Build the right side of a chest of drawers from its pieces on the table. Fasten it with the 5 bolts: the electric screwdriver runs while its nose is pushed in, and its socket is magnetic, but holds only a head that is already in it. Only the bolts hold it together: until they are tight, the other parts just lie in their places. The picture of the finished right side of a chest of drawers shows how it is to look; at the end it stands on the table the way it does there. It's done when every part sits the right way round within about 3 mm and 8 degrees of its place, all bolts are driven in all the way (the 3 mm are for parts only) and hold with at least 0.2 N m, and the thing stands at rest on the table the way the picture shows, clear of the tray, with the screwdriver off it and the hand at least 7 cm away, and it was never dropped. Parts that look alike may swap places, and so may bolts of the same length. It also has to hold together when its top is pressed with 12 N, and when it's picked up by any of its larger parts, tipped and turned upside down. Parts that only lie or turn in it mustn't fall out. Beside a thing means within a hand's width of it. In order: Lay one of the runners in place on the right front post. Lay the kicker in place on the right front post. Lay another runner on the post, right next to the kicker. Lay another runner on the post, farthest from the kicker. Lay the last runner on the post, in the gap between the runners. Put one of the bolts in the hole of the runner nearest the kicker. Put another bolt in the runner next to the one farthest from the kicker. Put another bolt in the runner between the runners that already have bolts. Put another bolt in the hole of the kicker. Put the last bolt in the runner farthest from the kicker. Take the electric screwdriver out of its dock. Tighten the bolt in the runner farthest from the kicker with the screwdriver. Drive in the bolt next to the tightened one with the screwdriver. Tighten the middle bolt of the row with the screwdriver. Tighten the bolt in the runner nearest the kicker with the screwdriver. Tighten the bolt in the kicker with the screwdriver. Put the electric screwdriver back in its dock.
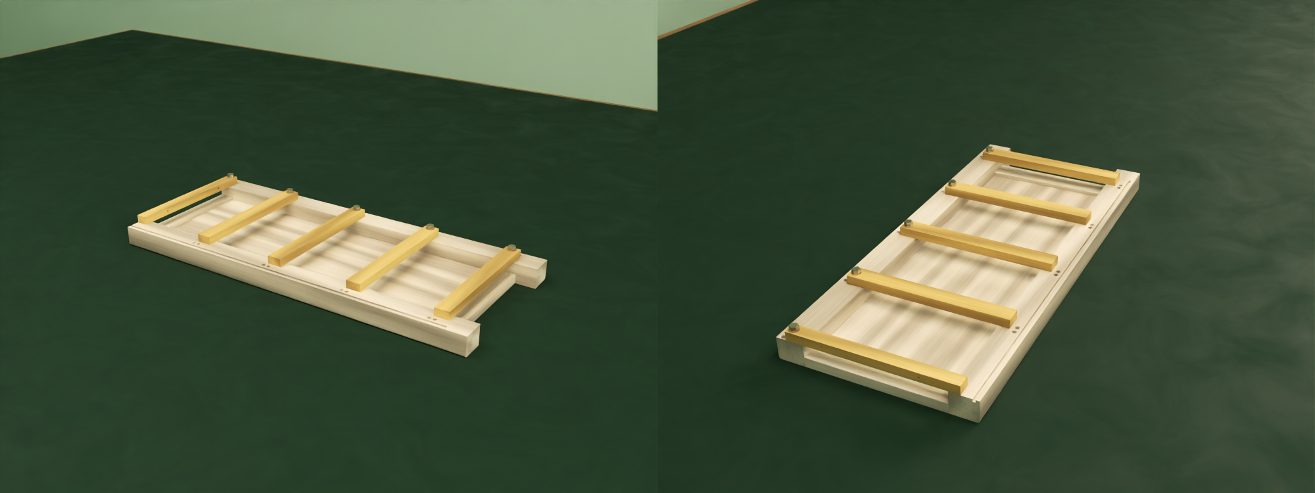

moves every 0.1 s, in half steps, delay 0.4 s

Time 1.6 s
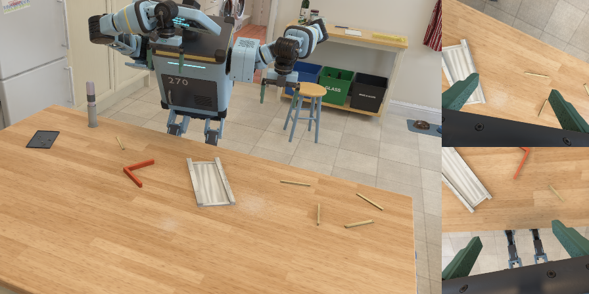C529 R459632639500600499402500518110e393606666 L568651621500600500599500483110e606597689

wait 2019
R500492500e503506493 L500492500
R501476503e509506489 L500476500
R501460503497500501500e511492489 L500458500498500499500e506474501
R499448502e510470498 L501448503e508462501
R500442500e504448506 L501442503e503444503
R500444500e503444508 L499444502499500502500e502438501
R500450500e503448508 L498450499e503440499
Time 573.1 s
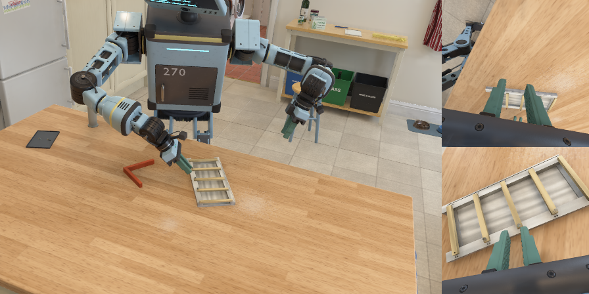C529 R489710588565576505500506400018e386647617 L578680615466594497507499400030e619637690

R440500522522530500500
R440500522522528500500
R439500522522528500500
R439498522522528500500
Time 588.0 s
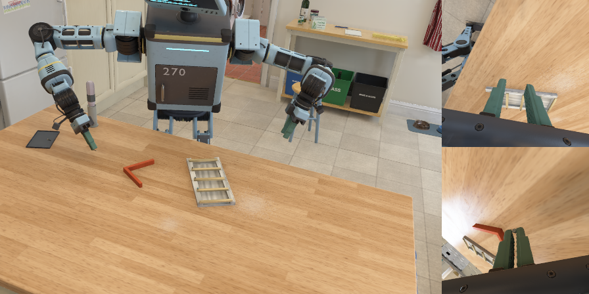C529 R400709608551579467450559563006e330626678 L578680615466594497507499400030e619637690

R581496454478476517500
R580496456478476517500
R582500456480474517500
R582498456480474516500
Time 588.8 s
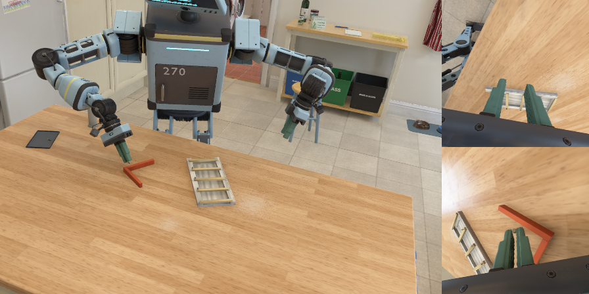C529 R434708590546579460421557521006e343640649 L578680615466594497507499400030e619636690

R582498456481476518500e577502437
R580498456481476518500
R581494454481476518500
R584494455481474520500
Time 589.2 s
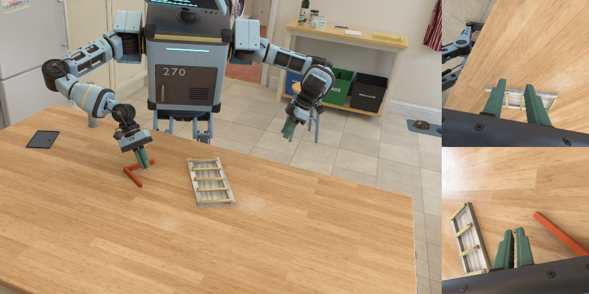C529 R453707580544579456412547497006e358644633 L578680615466594497507499400030e619637690

R584496455481476520500e592486457
R582498456481476518500
R582500455481476518500
R579506458483476519500
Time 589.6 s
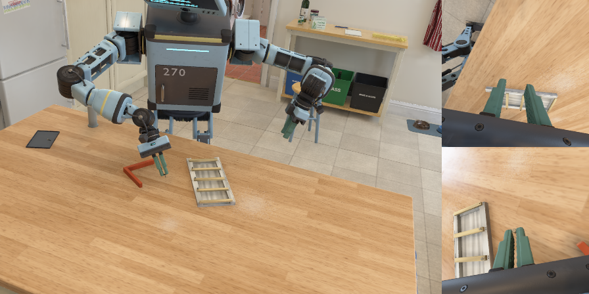C529 R471707570541578453409532474006e375645621 L578680615466594497507499400030e619637690

R571512461484480517500
R558522466487484514500e581500493
R537530479492488509500
R521528487495492507500
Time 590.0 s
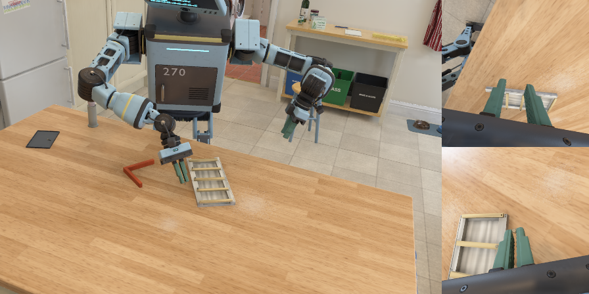C529 R490707560539577450413514454006e396642613 L578680615466594497507499400030e619637690

R509524495
R505518498
R503514499
R500508500
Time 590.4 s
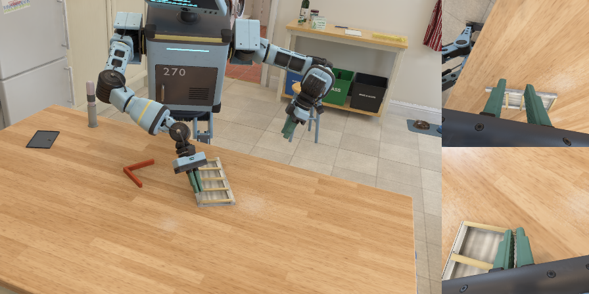C529 R501712553537577448418500443006e415643611 L578680615466594497507499400030e619637690

hold
hold
hold
hold
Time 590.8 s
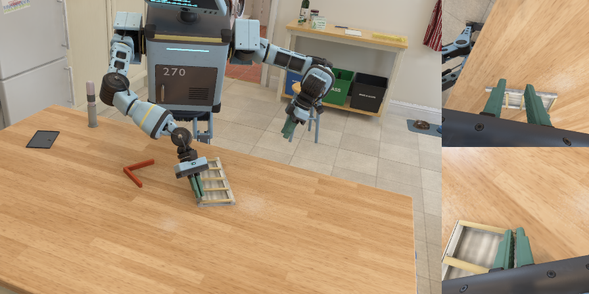C529 R502715553537577448418500442006e417645612 L578680615466594497507499400030e619637690

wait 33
R500502500
R500506500
R501508503
R501508503
R500506500
R501504498
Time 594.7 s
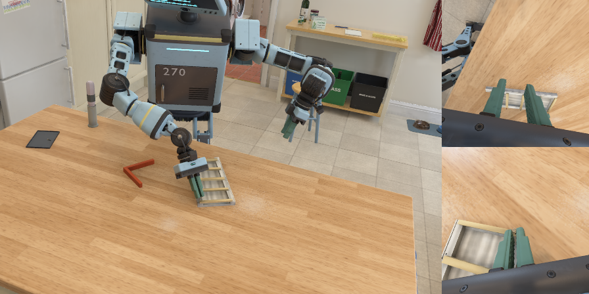C529 R502716553537577448418500443006e417645612 L578680615466594497507499400030e619637690

R500506500
R500506500
hold
hold
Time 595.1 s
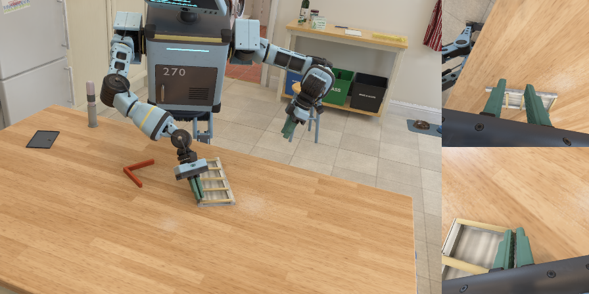C529 R502717553537577448418500443006e417646612 L578680615466594497507499400030e619637690

R500500500
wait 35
R500500500499500502514
R500500500499500502512
hold
hold
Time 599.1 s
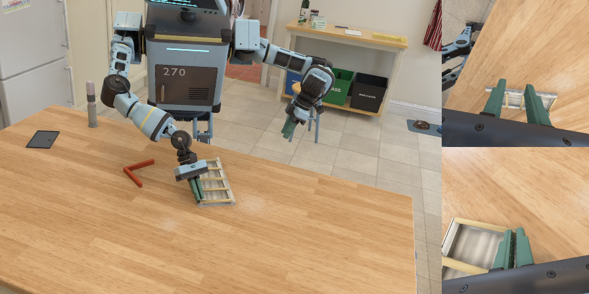C529 R502718553537577448418500443006e417647612 L578680615466594497507499400030e619637690

hold
hold
hold
hold
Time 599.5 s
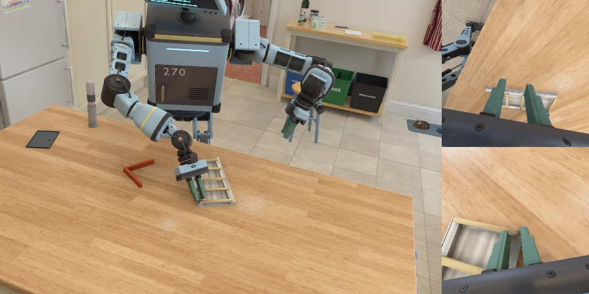C529 R502718553536577447418499443018e418647612 L578680615466594497507499400030e619637690

hold
hold
hold
hold
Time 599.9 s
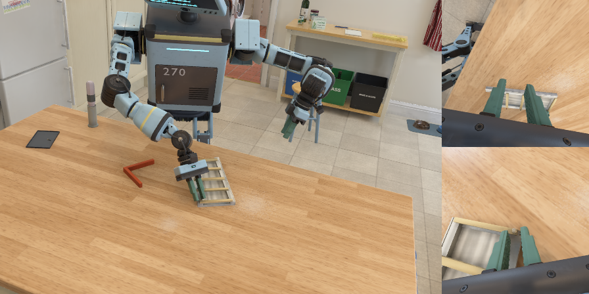C529 R502718553536577447418499443018e418647612 L578680615466594497507499400030e619637690

hold
hold
hold
hold
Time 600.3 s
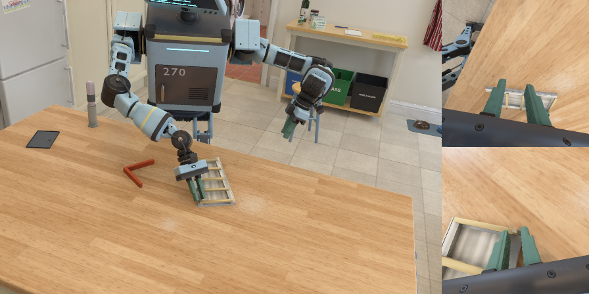C529 R502718553536577447418500443018e418647612 L578680615466594497507499400030e619637690

hold
hold
hold
hold
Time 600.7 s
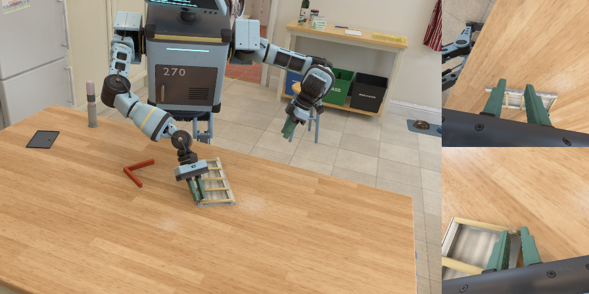C529 R502718553536577447418500443018e418647612 L578680615466594497507499400030e619637690

hold
hold
hold
hold
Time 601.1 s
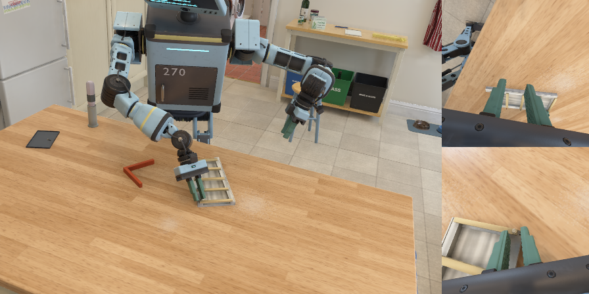C529 R502718553536577447418500443018e418647612 L578680615466594497507499400030e619637690

hold
hold
hold
hold
